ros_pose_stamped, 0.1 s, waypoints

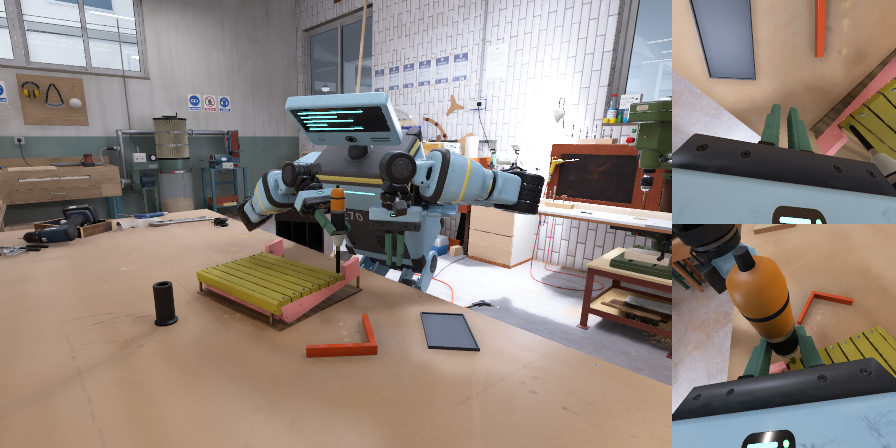R 522 187 943, 22 80 -56, 96 -26 0, 34. L 498 327 885, 1 0 -100, 34 -94 0, 11. Base. Camera 1240 719 1153, -78 -59 -22, -60 80 0
right_pose: {position: {x: 0.5221, y: 0.1875, z: 0.9426}, orientation: {x: -0.701, y: -0.536, z: -0.375, w: 0.285}}
right_gripper: {position: 0.0344}
left_pose: {position: {x: 0.4979, y: 0.3274, z: 0.8850}, orientation: {x: -0.985, y: -0.175, z: -0.004, w: 0.001}}
left_gripper: {position: 0.0115}
base: {forward: 0.0000, left: 0.0000, turn_left: 0.000}

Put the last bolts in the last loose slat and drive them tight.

right_pose: {position: {x: 0.5227, y: 0.1875, z: 0.9398}, orientation: {x: -0.703, y: -0.534, z: -0.376, w: 0.283}}
right_gripper: {position: 0.0000}
left_pose: {position: {x: 0.4985, y: 0.3265, z: 0.8849}, orientation: {x: -0.985, y: -0.175, z: -0.002, w: 0.000}}
base: {forward: -0.0007, left: -0.0002, turn_left: -0.001}
